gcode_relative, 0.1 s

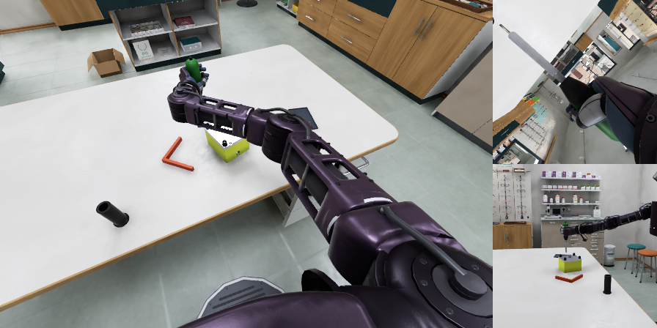R 731 -85 1043, 59 -80 -10, 79 60 -10, 0, tips 12 38 99, 17 36 103, 5 27 99, -10 38 102, -24 41 90. Base. Head -18 54. Camera 122 -24 1396, 56 -18 -81, -31 -95 0

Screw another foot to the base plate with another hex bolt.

G91 G1 X1.3 Y-2.1 Z-1.8
